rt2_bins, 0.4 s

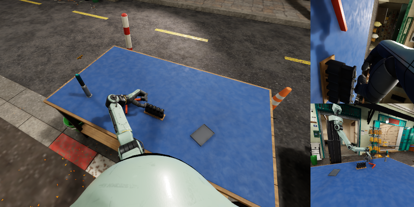R 695 -9 107, -18 -83 -53, 98 -21 0, 5, tips 22 39 129, 24 74 131, 8 52 89, -13 49 80. Base. Camera 104 -7 862, 61 -6 -79, -10 -100 0

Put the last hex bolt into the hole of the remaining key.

0 127 128 147 140 117 117 255 129 132 126 129 124 126 128 128 126 128 128 126 128 128 128
